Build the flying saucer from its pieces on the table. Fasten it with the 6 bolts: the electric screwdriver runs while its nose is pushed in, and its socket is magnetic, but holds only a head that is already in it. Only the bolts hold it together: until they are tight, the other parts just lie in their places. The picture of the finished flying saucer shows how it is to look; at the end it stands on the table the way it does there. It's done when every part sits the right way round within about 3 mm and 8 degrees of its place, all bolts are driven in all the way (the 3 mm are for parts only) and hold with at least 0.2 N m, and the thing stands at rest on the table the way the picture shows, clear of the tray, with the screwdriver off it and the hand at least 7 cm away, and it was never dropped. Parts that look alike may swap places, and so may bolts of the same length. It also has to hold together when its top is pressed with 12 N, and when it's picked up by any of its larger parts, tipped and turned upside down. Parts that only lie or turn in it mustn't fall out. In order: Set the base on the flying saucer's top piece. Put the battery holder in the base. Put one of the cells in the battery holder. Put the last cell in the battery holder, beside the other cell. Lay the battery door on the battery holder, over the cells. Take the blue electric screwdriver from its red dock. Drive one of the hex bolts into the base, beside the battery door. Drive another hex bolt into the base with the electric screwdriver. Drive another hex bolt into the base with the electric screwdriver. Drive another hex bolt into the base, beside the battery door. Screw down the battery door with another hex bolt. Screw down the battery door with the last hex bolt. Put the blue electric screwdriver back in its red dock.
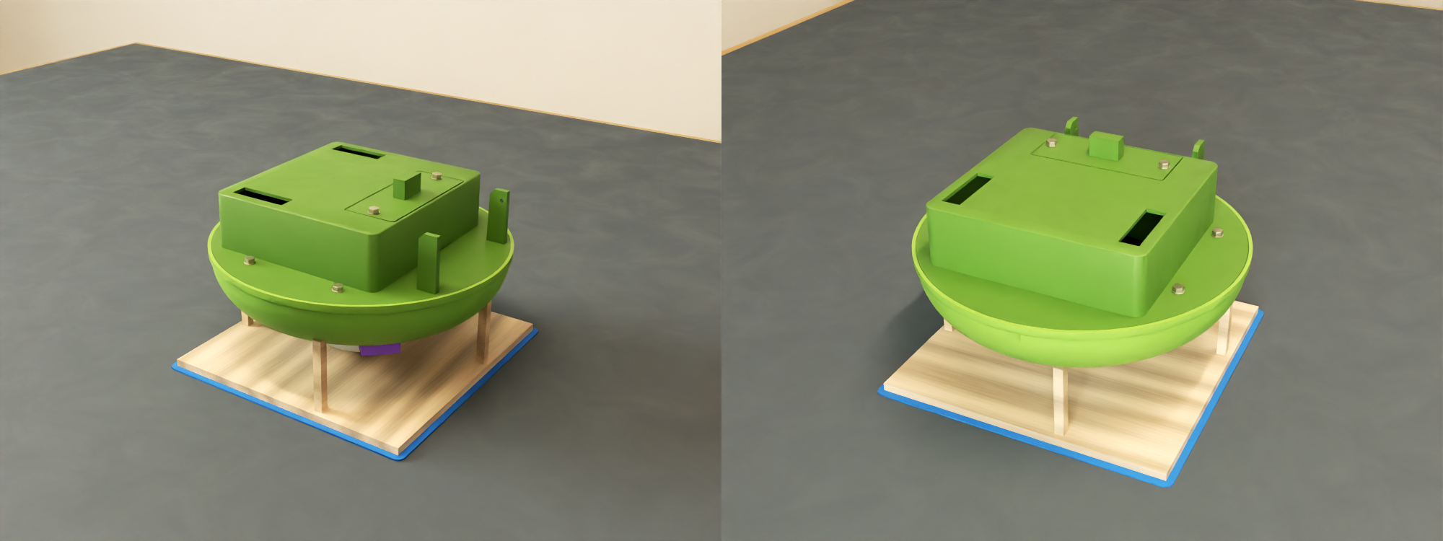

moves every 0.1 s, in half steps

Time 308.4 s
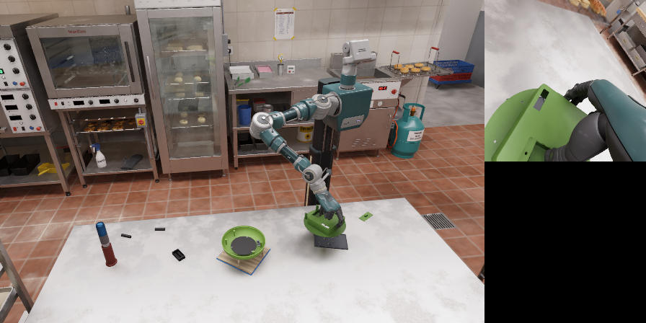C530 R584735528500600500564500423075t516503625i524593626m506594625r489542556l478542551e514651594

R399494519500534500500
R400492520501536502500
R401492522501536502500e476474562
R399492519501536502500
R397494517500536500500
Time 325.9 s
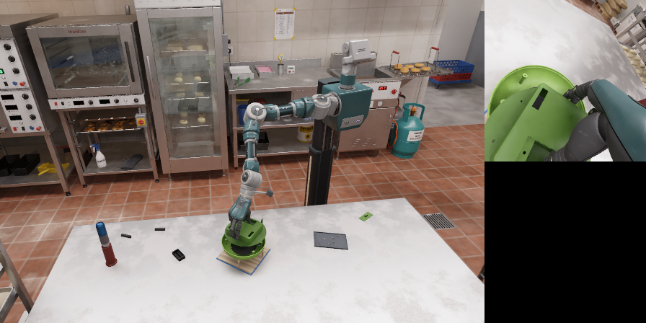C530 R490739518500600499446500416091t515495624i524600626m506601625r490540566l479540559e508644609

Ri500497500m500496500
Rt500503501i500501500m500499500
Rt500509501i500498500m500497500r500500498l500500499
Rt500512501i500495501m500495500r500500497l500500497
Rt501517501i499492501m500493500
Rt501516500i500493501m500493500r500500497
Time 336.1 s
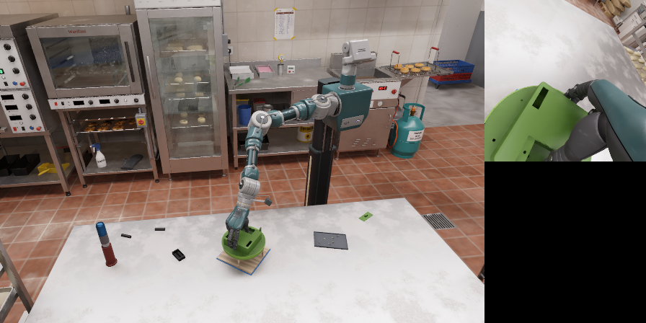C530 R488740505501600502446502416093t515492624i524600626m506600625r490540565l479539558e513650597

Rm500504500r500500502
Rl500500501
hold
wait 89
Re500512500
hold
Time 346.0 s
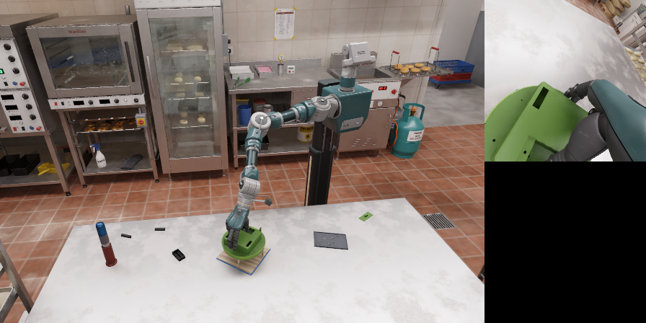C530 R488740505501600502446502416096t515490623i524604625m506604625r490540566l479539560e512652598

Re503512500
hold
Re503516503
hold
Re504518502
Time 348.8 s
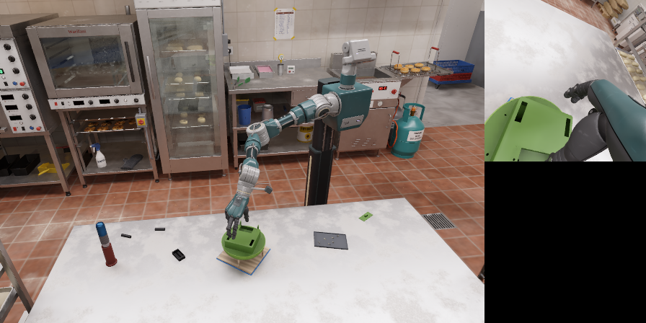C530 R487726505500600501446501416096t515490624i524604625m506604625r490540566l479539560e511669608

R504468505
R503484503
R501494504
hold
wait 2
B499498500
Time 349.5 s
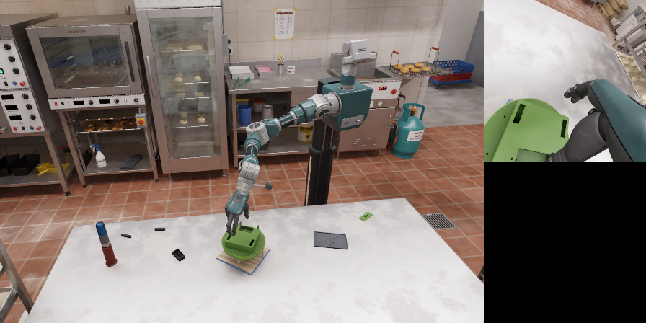C530 R488722505500600502446502416096t515490623i524604625m506604625r490540566l479539560e511668609

B498493500
B497488499
B496483499
B495478499
B494474500
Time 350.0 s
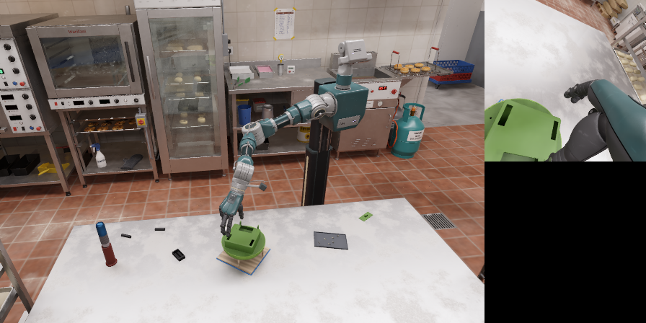C530 R481722505501600502446502416096t515490623i524604625m506604625r490540566l479539560e504668608

B493470499
B492467499
B491463498
B490460498
B489457498
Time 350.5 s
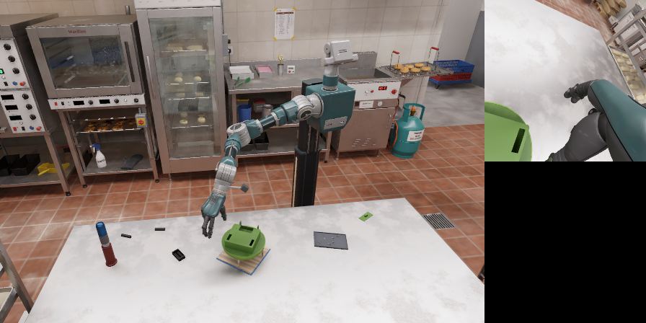C530 R462722503500600502445502416096t515490623i524604625m506604625r490540566l479539560e486668606

B489456499
B489454499
B489453498
B488452498
B488453498
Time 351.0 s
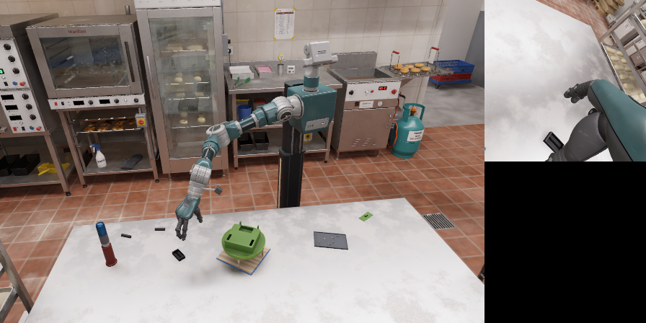C530 R436722500501600502445502417096t515490623i524604625m506604625r490540566l479539560e461668603

B488453498
B489454498
B489455498
B489458499
B490461499
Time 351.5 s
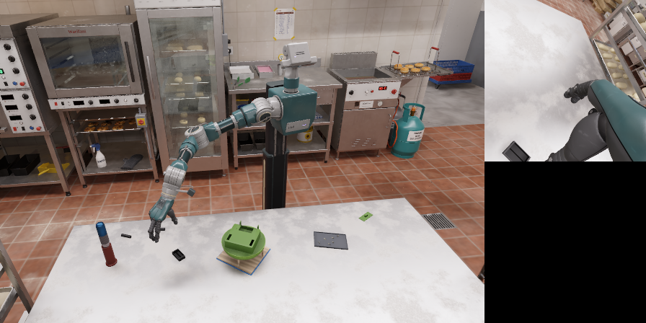C530 R411722498501600502444502417096t515490623i524604625m506604625r490540566l479539560e436668601

R504496505 B491464499
B492466498
B493470499
B494474499
B495479499
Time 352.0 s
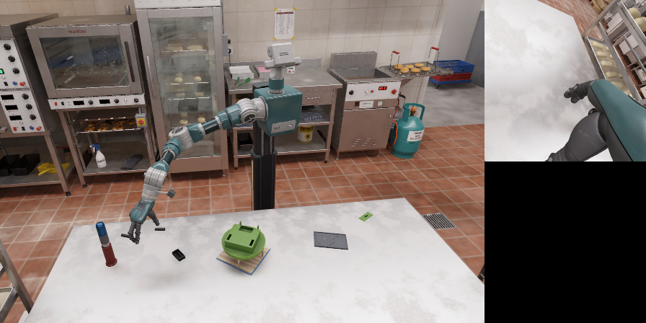C530 R394722497501600502444502417096t515490623i524604625m506604625r490540566l479539560e419668599

B496484499
B497489500
B498493500
hold
hold
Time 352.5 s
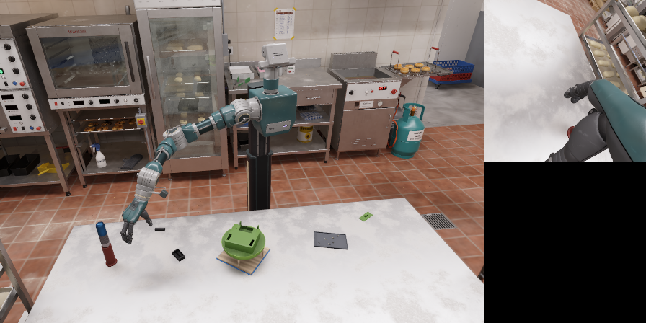C530 R387722496501600502444502417096t515490623i524604625m506604625r490540566l479539560e413668599

hold
hold
hold
hold
hold
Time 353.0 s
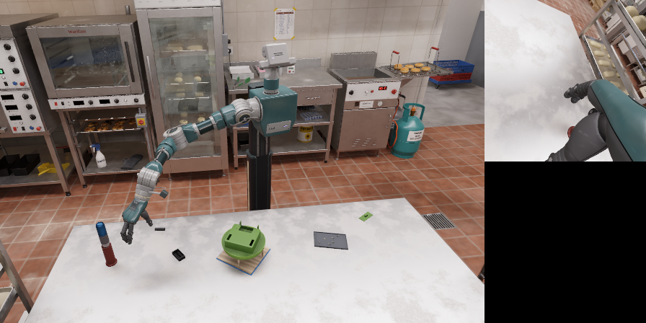C530 R387722496501600502444502417096t515490623i524604625m506604625r490540566l479539560e413668599

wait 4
R504498505500498500500
R507498505500490500500
R511498507500480500500t500506501i500494501m500497500
R519498510500472500500t500512501i500489501m500491500
R526500515497466500500t500512501i500488501m500488500
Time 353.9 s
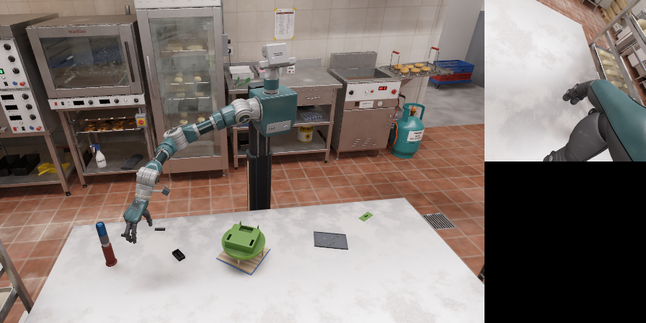C530 R390722497500600502457502410083t515498625i524595626m506598625r490540566l479539560e413669600

R531502516497464500500t500504500i500496500m500490500
R532504517500464500500t500503500i500497500m500495500
R537504516500462500500i500500499m500499500
R538506518500462500500t500509500i500497500m500498500r500500498l500500498
R540508517499464498500t501515500i500494500m500494499r500500497
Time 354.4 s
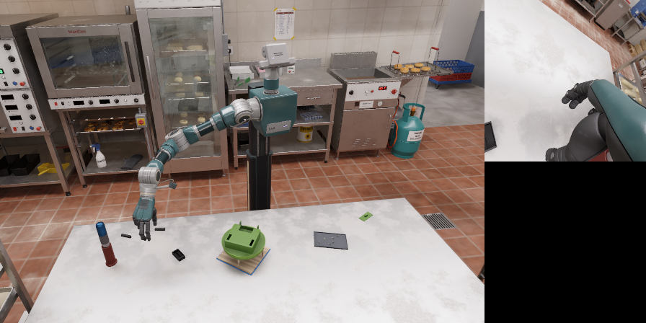C530 R399723501499600501490501401069t515506625i524590626m506590625r490540565l479539559e413674606

R540510517499464498500t501517499i500491500m500491499l501500497
R538514518500464500500t500494500i500501500m500501500r500500502l500500501
R538516518500464500500r500500502
R540522517499464498500e504508502
R540528517499462498500r500500501
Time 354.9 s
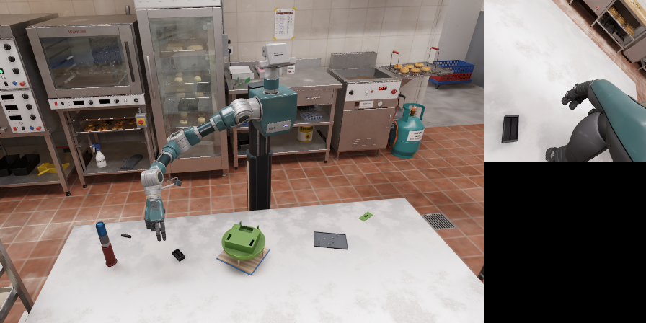C530 R408728504500600500522500403070t515504625i524590626m506590625r490540566l479539559e414678608

R537530516500462500500
R536534515500464500500
R534540513500464500500
R533552515500464500500
R527562514499466498500
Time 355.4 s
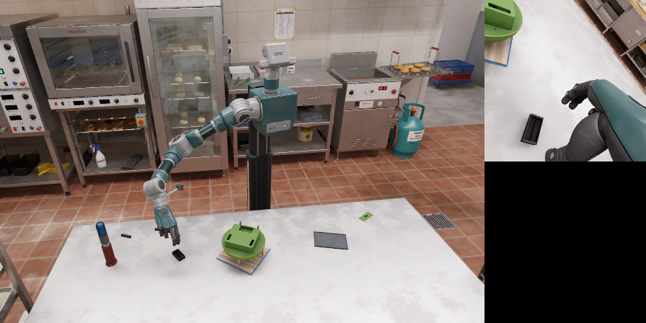C530 R417740508499600500553501415071t515503625i524590626m506590625r490540566l479539559e417682607

R523568512499468498500
R515558509500476500500
R509538505500484500500
R505518503
hold
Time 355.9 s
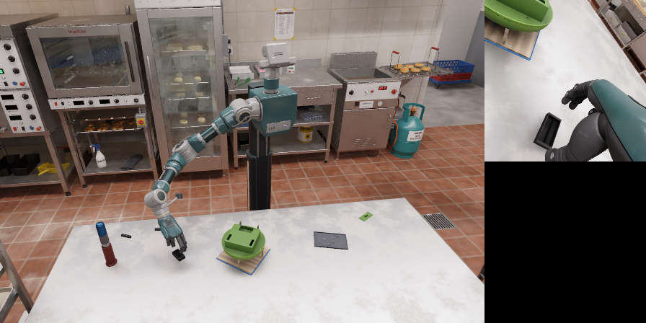C530 R420751509500600500566500425071t515503625i524590626m506590625r490540566l479539559e421688603

hold
hold
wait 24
R501504502
R501522502
R501540502500498500500
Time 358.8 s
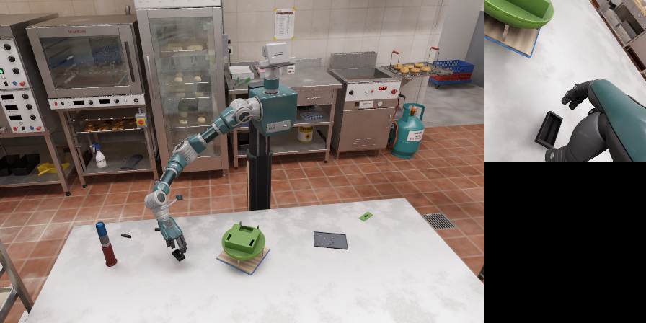C530 R419754509500600500566500425071t515503625i524590626m506590625r490540566l479539559e422688602

R503544500
R502540499498498501500
R500532500
R501524504
R501510504
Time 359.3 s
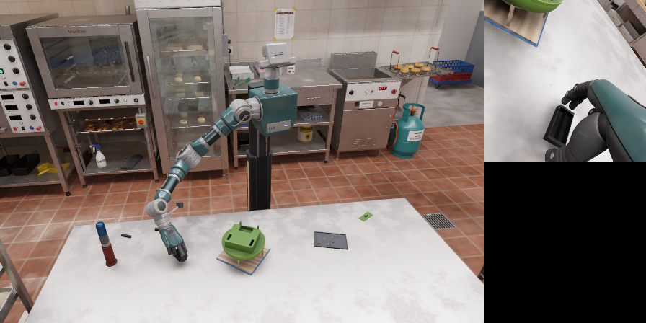C530 R419763508500600500567500425071t515503625i524590626m506590625r490540566l479539559e426693599

hold
R503498503
Rt500502500i500497500m500496500
Rt500503500i500496500m500495500
Rm500496500
Rt500503500i500498500
Rt500499500i500501500
Rt500503500i500498500m500497500r500500499
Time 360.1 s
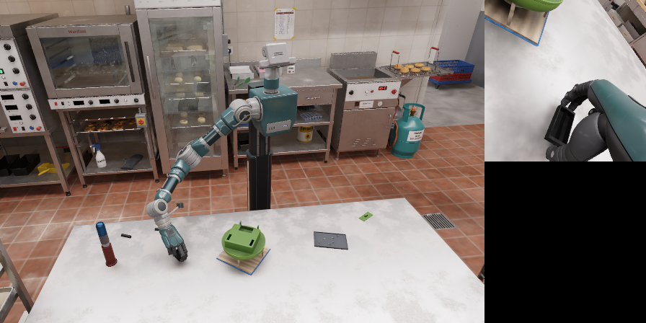C530 R419763508500600500567500425065t515506625i524587626m506585625r490540566l479539559e426693599

Rt500508500i500496500m500495500r500500497l500500497
Rt500509500i500495500l501500497
Ri500496500m500496500r500500497
Rt500507499i500495499m500494499r500500497l501501498
Rl500500498
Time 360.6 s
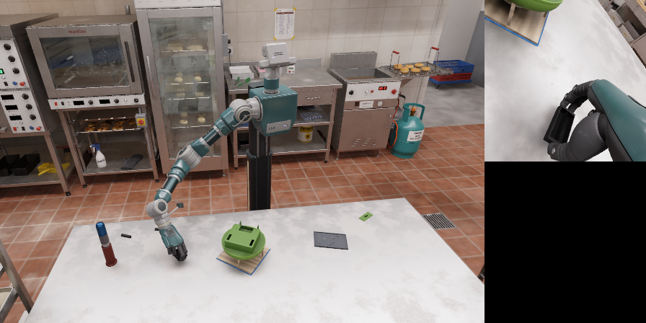C530 R419763508500600500567500425054t515512625i524581625m506581625r490540562l479540556e426693599

Rt500509499i500494500m500493499r500500497l500500498
Rt500510499m500493499r500500497l500500498
Rl500501498
Rt501511499r500501497l500501498
Rl500501498
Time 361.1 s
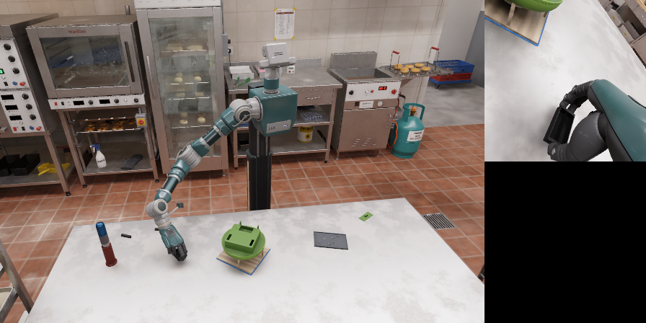C530 R419763508500600500567500425053t515512624i524580626m506580625r490541558l479541552e426693599

hold
Rt500510499r499501499l500501499
hold
R501488502r499501499
R501472502t500511499r500501499
R507448502
R517428504498498501500e470466520
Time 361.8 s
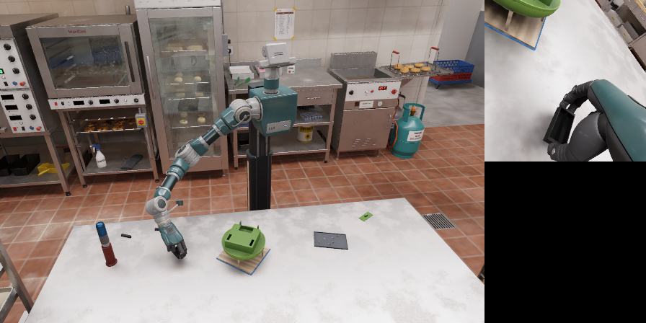C530 R420758508500600500567500425053t515511624i524580626m506580625r490542556l478542551e424691600

R529414507500496503500t501511499r500501500
R542410507498494504500
R556416508498492504500
R571430511498492504500
R585442512498492504500t500510499
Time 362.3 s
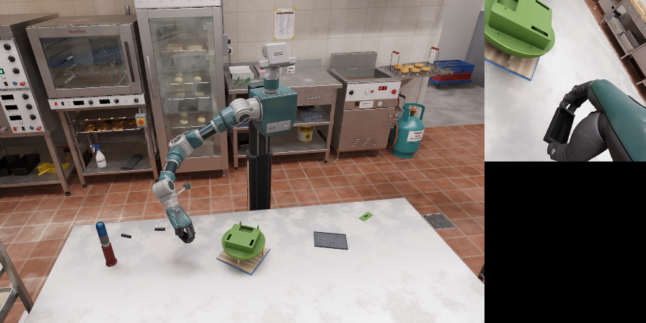C530 R429739509496600498570501429053t516512624i524580626m506580625r490543556l478542551e417682607

R595452512497492503500
R600460514497490503500
R601470515498490504500t500511499
R602474517497490505500
R604478516495490504500e496482480
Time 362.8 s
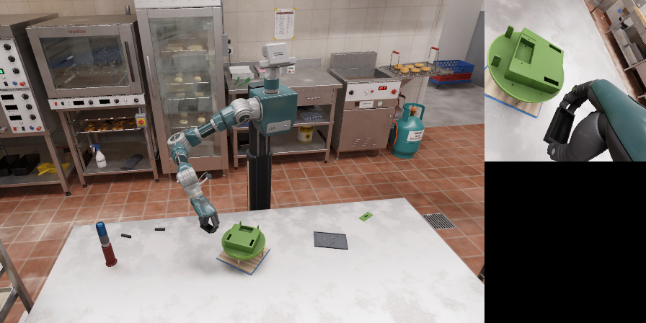C530 R457728512492600495576503435053t515511624i524580626m506580625r490543556l478542551e416679606

R605482517497490503500
R605488517498492504500
R606494516497492505500
R606500516495490504500e522518458
R595508515495488504500
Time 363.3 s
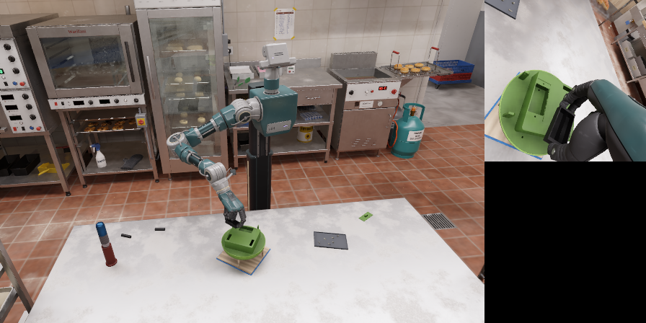C530 R483726516488599491581505441053t515511624i524580626m506580625r490543556l478542551e417676596

R578516513497490505500
R554522509498492504500
R531528506
R511524504
R503512503499500498500
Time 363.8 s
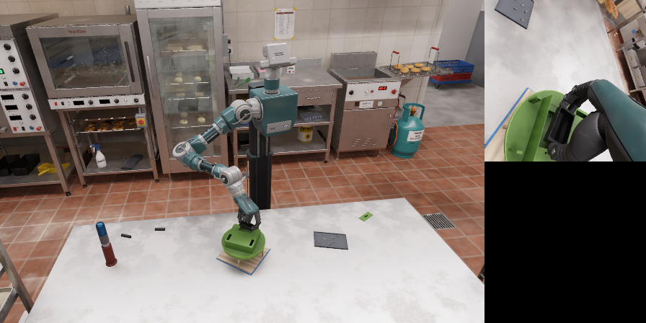C530 R496731517486598489584506446053t515511624i524580626m506580625r490543556l478542551e424685592

hold
Rt501511499
hold
Ri499495499
hold
hold
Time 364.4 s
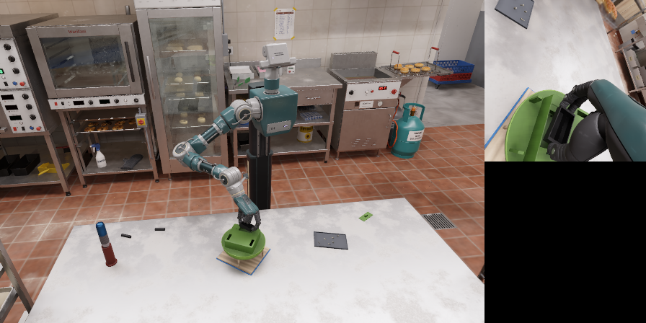C530 R496732517486598489584506446053t516511624i523580625m506580625r490543556l478542551e424685592

Rt500510500
hold
Rt500511499
Ri500496500
hold
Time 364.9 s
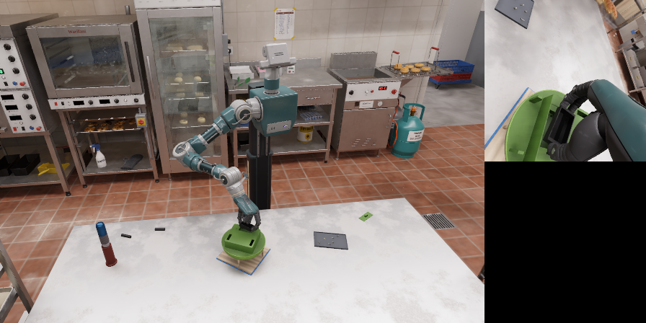C530 R496732517486598489584506446053t516511624i523580625m506579625r490543556l478542551e424685592

Rt500510499
hold
Rt500511499
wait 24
Rt499511500
hold
hold
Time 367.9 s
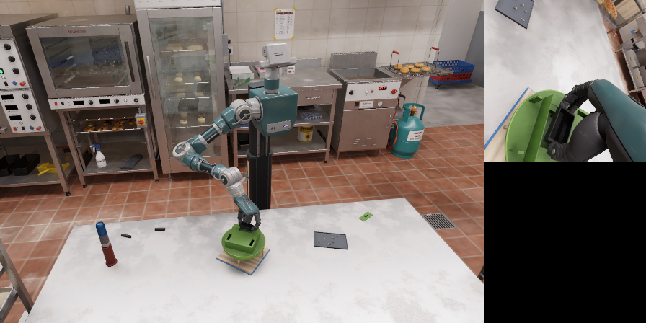C530 R496732517486598489584506446053t515511625i524580625m506580625r490543556l478542551e424685592

Rt500511499
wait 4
Rt501511499
hold
hold
hold
Rt500510499
hold
Rt500511499
hold
hold
hold
Rt501511499
